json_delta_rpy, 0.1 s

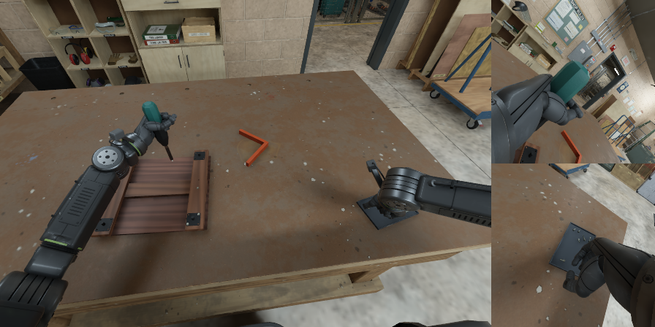R 400 -395 50, 22 25 -94, 11 -97 -24, 4, tips 15 27 91, 15 52 91, 5 36 63, -8 34 56, -18 33 50. L 654 123 219, 26 -97 3, -96 -26 -7, 0, tips 13 -39 97, 19 -19 92, 6 -34 63, -8 -32 62, -19 -31 60. Base. Camera 131 -10 598, 65 -8 -76, -12 -99 0

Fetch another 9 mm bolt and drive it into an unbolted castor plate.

{"right": {"position": {"x": -1.0, "y": -11.0, "z": -1.7}, "rotation": {"roll": -1.2, "pitch": 1.9, "yaw": -3.4}, "grip": 0.04}}
